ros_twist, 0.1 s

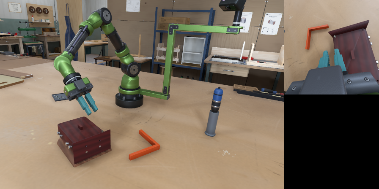R 419 68 136, 8 69 -72, 91 -34 -22, 17. Camera 928 512 450, -85 -39 -35, -44 90 5

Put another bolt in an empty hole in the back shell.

twist: {linear: {x: -0.118, y: -0.201, z: 0.017}, angular: {x: 0.01, y: 0.82, z: -0.81}}
gripper: {position: 0.020}
